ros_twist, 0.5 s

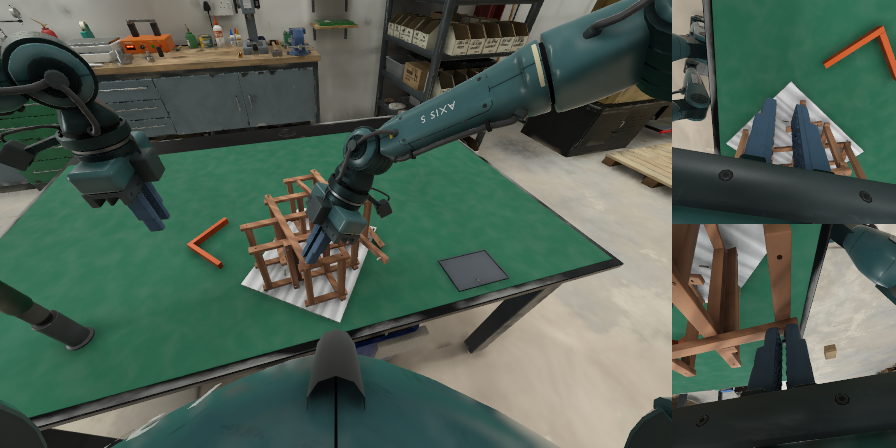R 393 47 189, -26 46 -85, -88 -47 1, 6. L 401 290 273, 1 0 -100, 99 17 1, 16. Base. Head 0 45. Camera 111 0 549, 71 0 -71, 0 -100 0

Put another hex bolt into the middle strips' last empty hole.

right_twist: {linear: {x: 0.000, y: 0.000, z: -0.011}, angular: {x: 0.00, y: 0.00, z: 0.00}}
right_gripper: {position: 0.000}
left_twist: {linear: {x: 0.000, y: 0.000, z: 0.000}, angular: {x: 0.00, y: 0.00, z: 0.00}}
left_gripper: {position: 0.016}
cmd_vel: {linear: {x: 0.000, y: 0.000}, angular: {z: 0.000}}
head: {pan: 0.00, tilt: 0.00}
